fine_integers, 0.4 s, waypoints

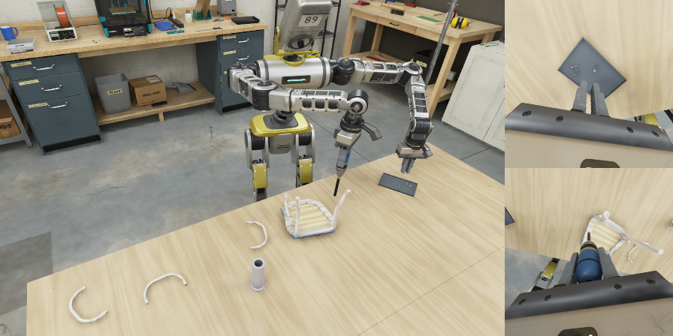R 496 59 278, 0 -2 -100, 71 -70 2, 35. L 353 439 80, 3 -1 -100, -23 -97 0, 9. Base. Camera 1309 -418 907, -78 16 -60, 19 98 2
49634,5880,27775,28813,12073,-34,3460,35336,43923,7979,31175,-3636,558,904,0,0,0

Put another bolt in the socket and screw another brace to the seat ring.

49908,1938,27893,29268,10946,53,2484,38656,41010,8014,30970,-4847,567,952,2,-7,405
